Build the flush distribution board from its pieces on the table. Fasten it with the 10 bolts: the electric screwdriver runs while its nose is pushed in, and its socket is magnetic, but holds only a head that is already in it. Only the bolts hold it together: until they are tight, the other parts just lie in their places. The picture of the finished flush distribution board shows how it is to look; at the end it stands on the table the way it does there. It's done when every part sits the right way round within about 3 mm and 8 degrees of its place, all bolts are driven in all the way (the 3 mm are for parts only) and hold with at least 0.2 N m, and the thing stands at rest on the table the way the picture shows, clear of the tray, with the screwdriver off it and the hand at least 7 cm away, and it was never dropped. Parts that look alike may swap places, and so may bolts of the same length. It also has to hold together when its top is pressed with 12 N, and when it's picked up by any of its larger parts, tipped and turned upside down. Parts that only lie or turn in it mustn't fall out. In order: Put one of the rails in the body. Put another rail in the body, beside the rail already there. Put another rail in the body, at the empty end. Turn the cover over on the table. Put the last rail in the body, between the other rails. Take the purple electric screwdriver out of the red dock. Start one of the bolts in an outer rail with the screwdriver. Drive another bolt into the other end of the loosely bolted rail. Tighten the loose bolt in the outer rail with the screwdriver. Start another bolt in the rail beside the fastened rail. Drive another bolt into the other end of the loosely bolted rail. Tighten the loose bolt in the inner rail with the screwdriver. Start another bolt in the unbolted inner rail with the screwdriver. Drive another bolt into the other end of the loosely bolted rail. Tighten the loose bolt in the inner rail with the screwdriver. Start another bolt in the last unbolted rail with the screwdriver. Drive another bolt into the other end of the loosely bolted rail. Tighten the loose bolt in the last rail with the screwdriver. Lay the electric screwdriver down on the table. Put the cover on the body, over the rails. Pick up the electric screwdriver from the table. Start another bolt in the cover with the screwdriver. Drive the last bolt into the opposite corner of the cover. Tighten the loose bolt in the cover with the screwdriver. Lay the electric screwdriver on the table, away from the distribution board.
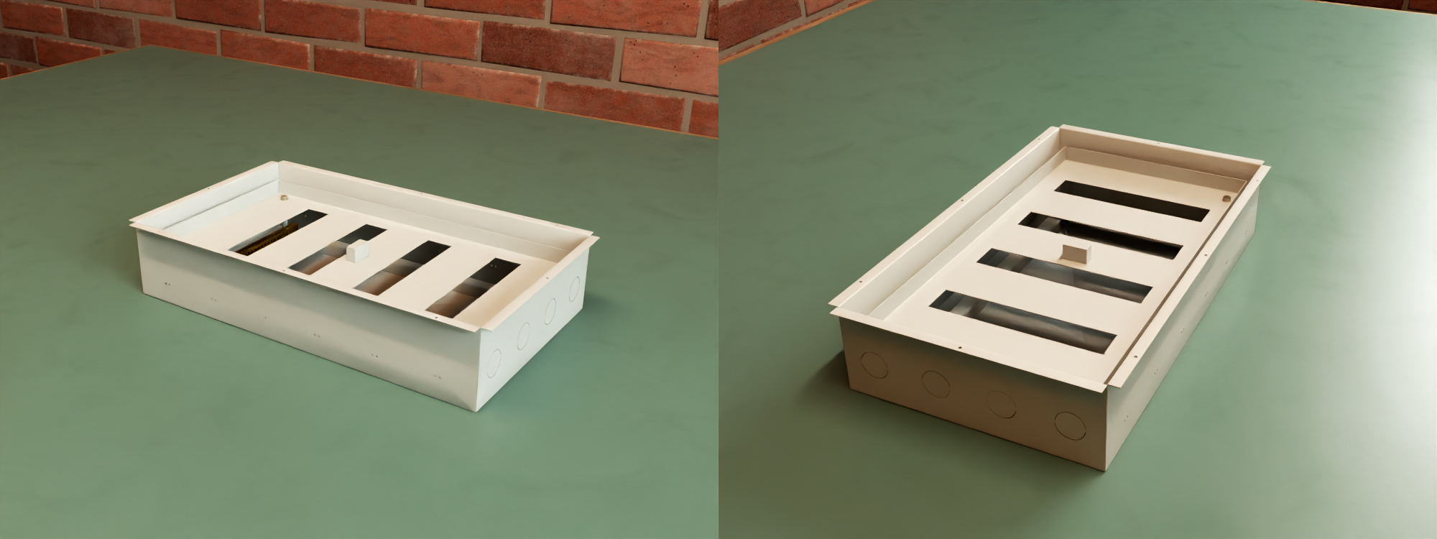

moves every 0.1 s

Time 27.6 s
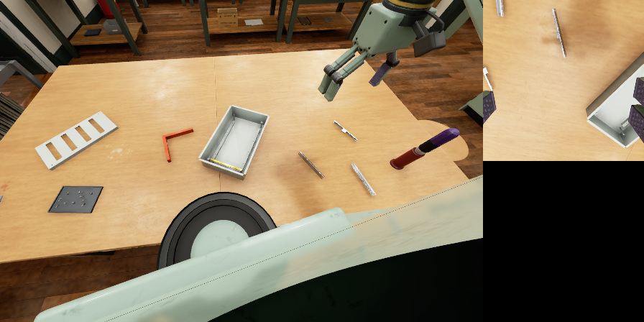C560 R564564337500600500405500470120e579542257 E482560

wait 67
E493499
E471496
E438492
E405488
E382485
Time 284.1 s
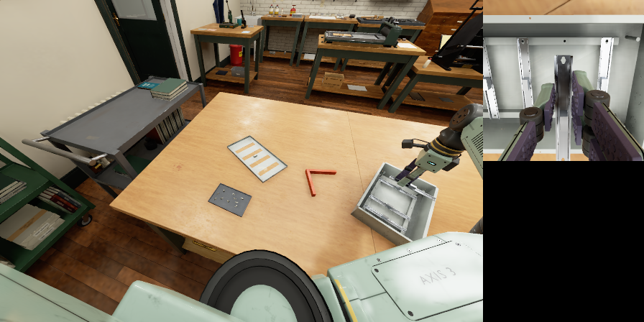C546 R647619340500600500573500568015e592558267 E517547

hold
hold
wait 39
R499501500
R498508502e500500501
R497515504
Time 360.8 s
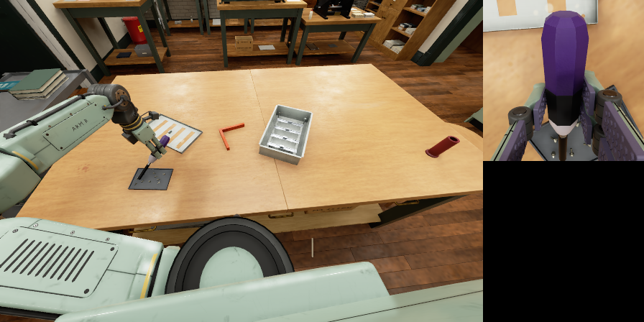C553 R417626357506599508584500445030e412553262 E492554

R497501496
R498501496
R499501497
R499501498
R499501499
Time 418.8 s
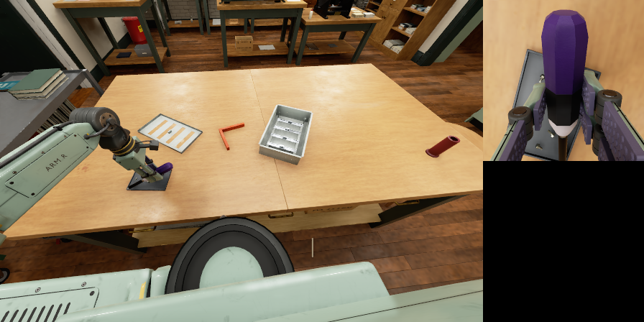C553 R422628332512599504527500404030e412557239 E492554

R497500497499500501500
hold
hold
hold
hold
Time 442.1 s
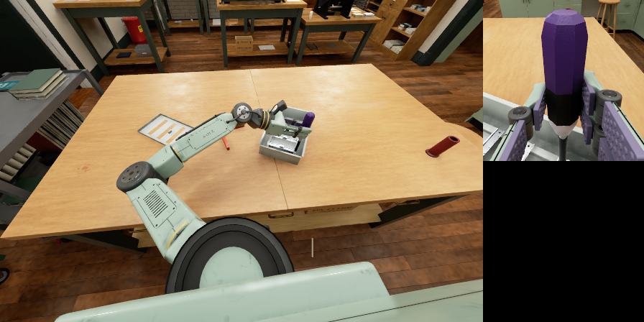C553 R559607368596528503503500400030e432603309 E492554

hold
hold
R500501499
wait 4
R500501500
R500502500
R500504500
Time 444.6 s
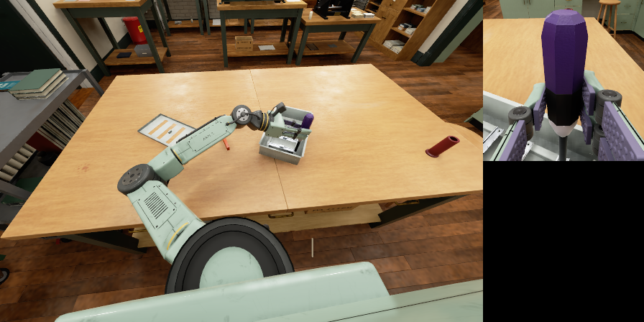C553 R559608368596527503503501400030e432605308 E492554

hold
hold
hold
hold
hold
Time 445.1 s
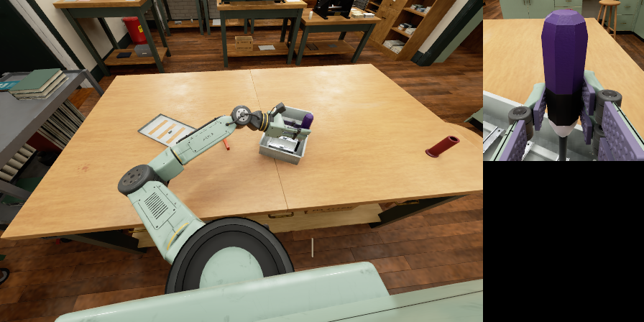C553 R559609368596527503503501400030e432606308 E492554

hold
hold
hold
hold
R500505500
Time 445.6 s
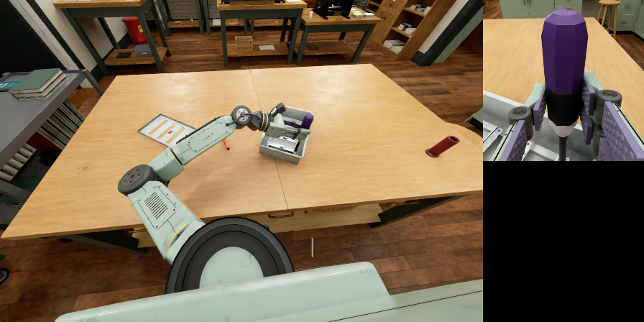C553 R559609368596527503503500400030e432606308 E492554

hold
hold
hold
hold
R500505499
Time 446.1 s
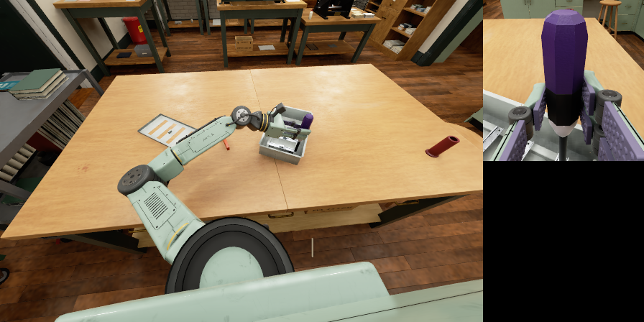C553 R559609368596527503503500400030e432606308 E492554

hold
hold
hold
hold
R500503500
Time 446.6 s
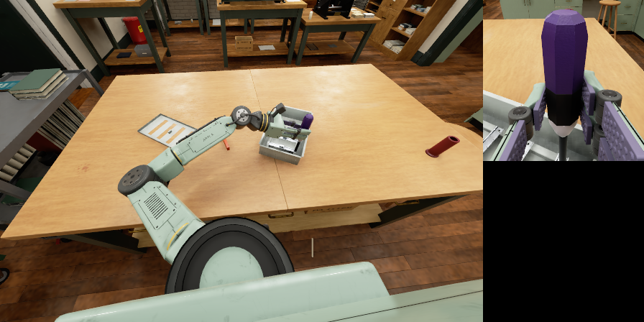C553 R559609368596526503503501400030e432606308 E492554

R501501501
R501500501499498502500
R500499501499497501500
R500499500500497500500
R500499500
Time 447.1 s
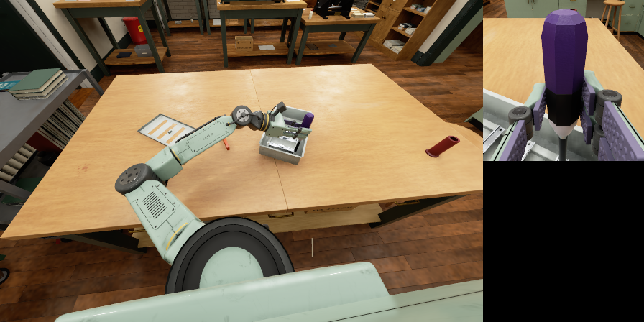C553 R559608368596527506506500400030e431604307 E492554

R500497500500499501500
R500494500
R500493500e498490502
hold
hold
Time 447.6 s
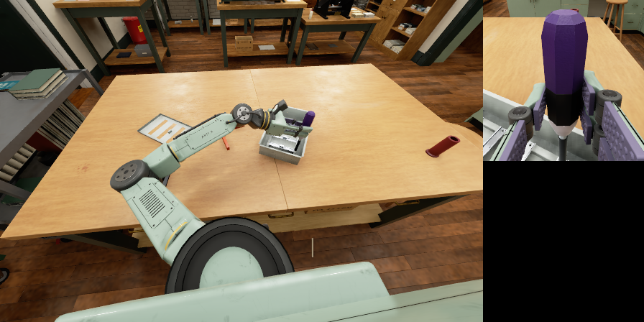C553 R559606368596528507507500400030e430600308 E492554

hold
hold
hold
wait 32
R500496500
R500488500
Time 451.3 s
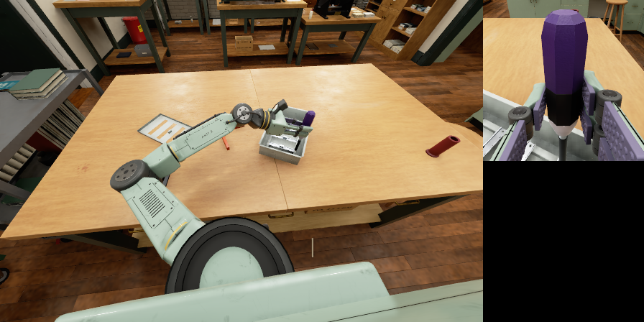C553 R559605368596528507507500400030e430600308 E492554

R495482502500499500500
R482482506500497500500
R468487512500494499500
R458494517500493499500
R454499519500492500500e485503475
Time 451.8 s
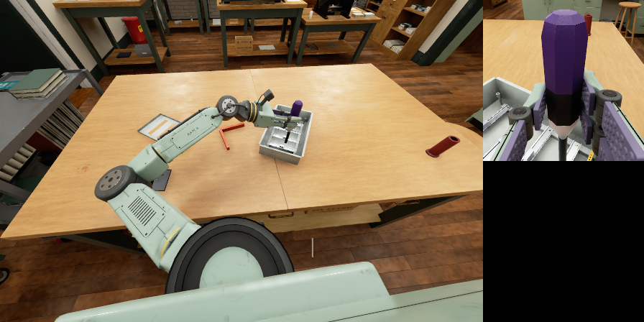C553 R545599373595528515516500401030e425598302 E492554

R456501518500492500500
R462502516500493500500
R474503511500495500500
R486503506500497500500
R495501502
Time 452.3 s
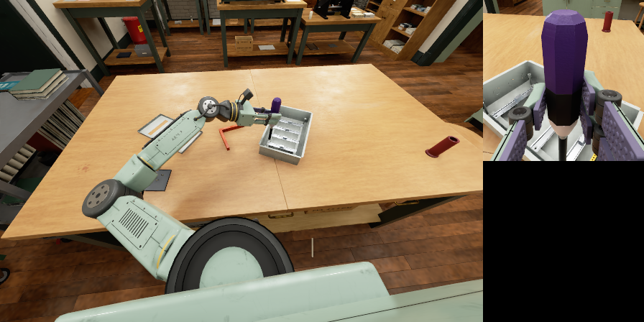C553 R531601379593528524525500403030e421601293 E492554

hold
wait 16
R499500500
R499504499
R499509498e499502497
R500510498
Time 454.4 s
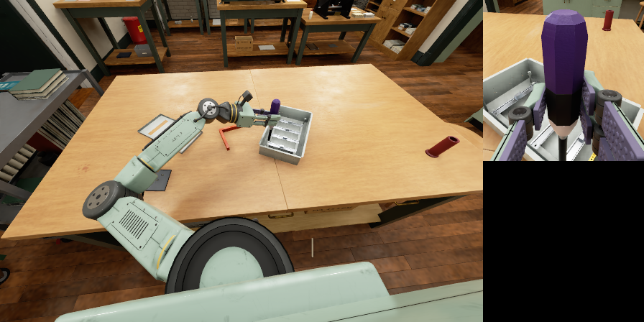C553 R531603379593528524525500403030e421601292 E492554

R499508499
R499506500
R499504500
hold
hold
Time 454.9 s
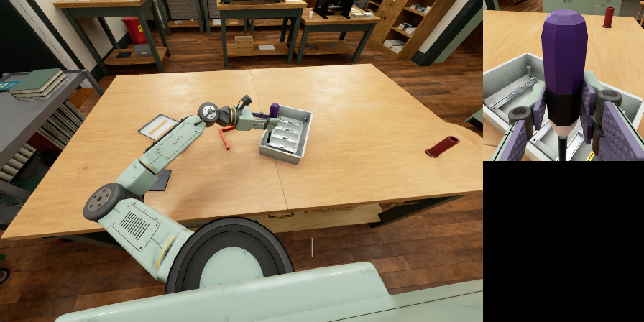C553 R530606379593528524525500403030e421603292 E492554

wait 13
R501501500
R501502500
R501503500
R500502500
R500502500
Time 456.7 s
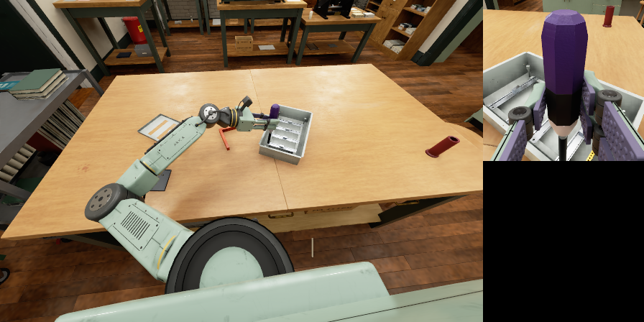C553 R531607379593528524525500403030e421604292 E492554

R500502501
R500499500
hold
hold
hold
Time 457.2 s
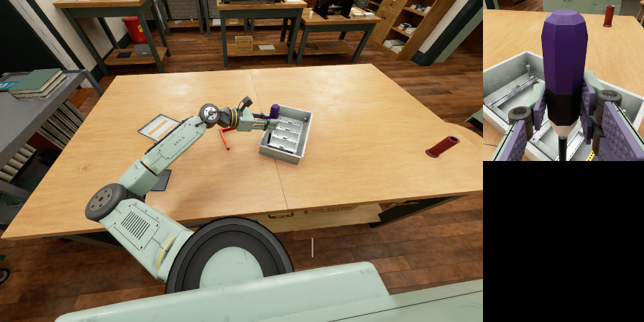C553 R531607379593528524525500403030e421604292 E492554

hold
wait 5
R500500500
R499501500
hold
R498501500
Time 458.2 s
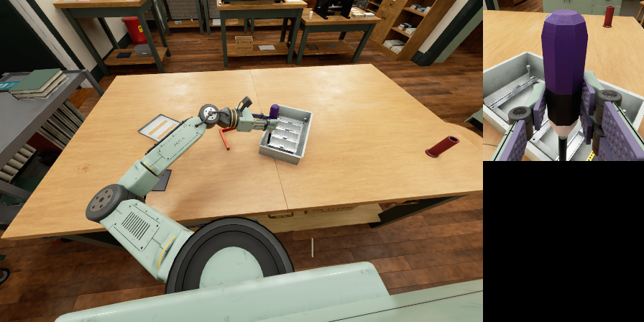C553 R530607379593527524525500403030e421604292 E492554

R499501501
R500501501
R501501501
R502502500
R502501499
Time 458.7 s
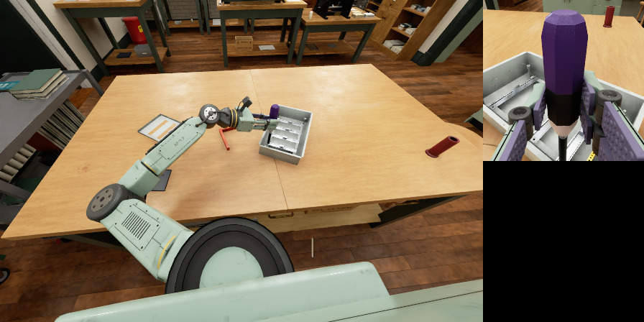C553 R531607379593528524525500403030e421604292 E492554

R501500498
R500501498
R499501500
R500502501
R500503501
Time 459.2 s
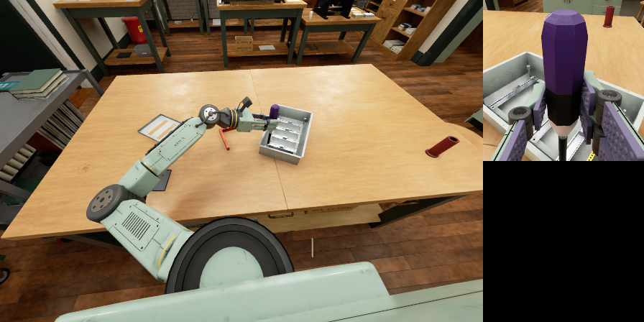C553 R531607379593527524525500403030e421605292 E492554

R501505500
R501505500
R500504500
hold
R500504501
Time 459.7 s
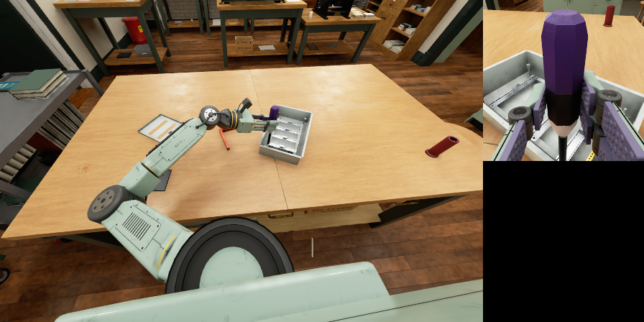C553 R531609379593527524525500403030e421605292 E492554

hold
R500504500
hold
hold
hold
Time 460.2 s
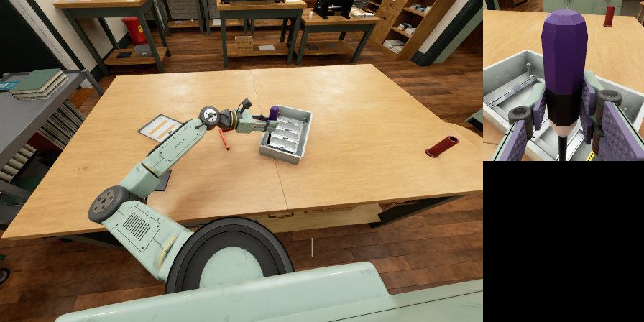C553 R530609379593527524525500403030e421606291 E492554

hold
hold
R500504500
hold
hold
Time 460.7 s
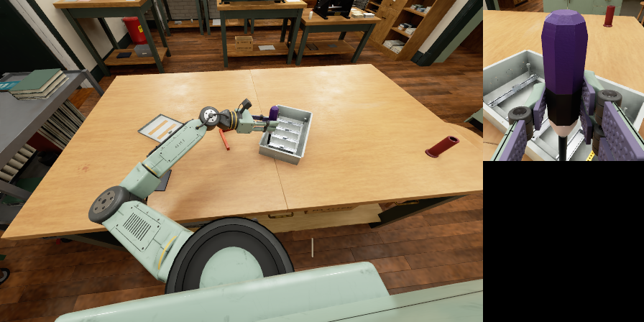C553 R530609379593527525526500403030e422606291 E492554

hold
hold
hold
hold
hold
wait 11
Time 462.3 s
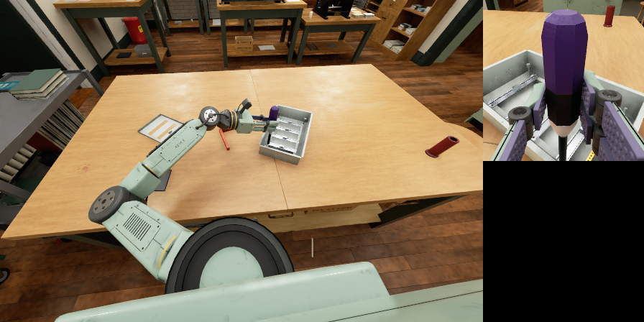C553 R530609379593527524525500403030e421606291 E492554

hold
hold
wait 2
R501501500499499501500
R501499500
R501498500500498501500
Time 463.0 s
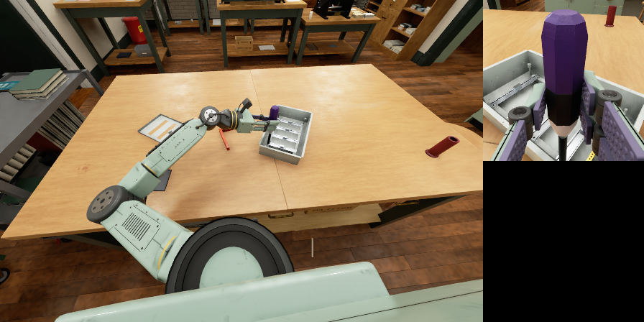C553 R531608379593527525526500404030e421605291 E492554

R500498500500497500500
R500498500
R500496500500499500500
R500493500
R500492500
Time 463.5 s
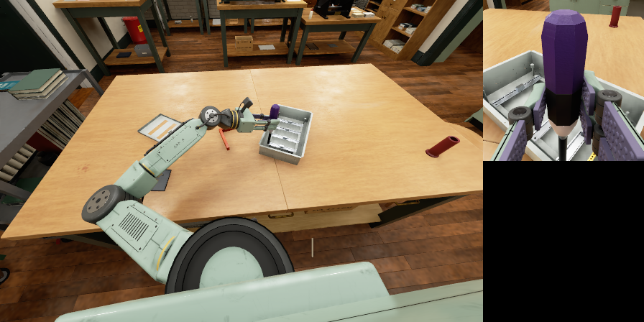C553 R531607379592528528529500404030e420603290 E492554

hold
hold
hold
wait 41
R499496500
R499487500
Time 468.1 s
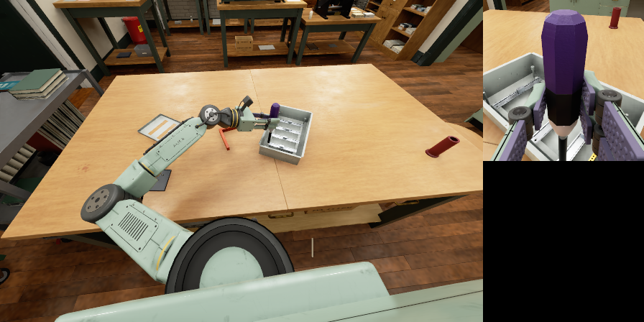C553 R531606379592528528529500404030e420602291 E492554

R500476500
R500464499500500501500e496473506
R496460497499502502500
R484471493499507506500
R473487489498512509500
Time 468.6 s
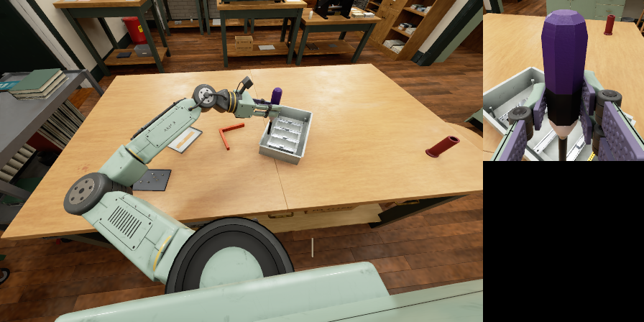C553 R528590378592532524525500403030e418591293 E492554

R465498485498515511500
R464504481498516512500e497484498
R462506478499516513500
R461507476499517514500
R460509475500517514500
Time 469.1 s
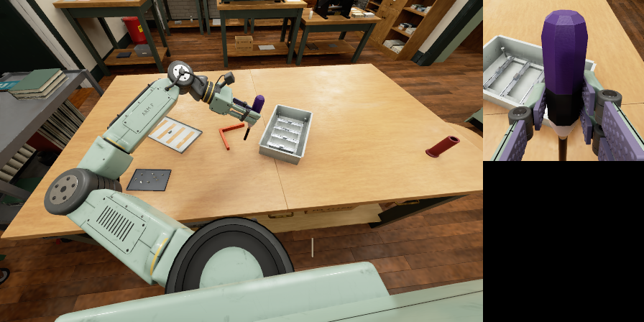C553 R509592368585552498498500400030e417583291 E492554

R460510473501517514500e496482493
R458510471502517514500
R457509470503517515500
R457510470504517514500
R457512469504517513500e494489483
